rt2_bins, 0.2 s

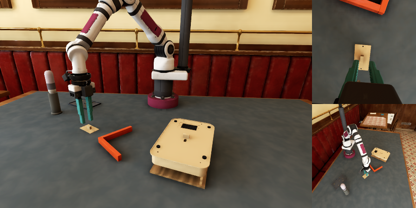R 324 -285 47, 0 0 -100, 84 -54 0, 22. Camera 898 12 334, -93 -5 -35, -6 100 1

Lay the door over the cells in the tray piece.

0 128 130 124 128 128 128 185
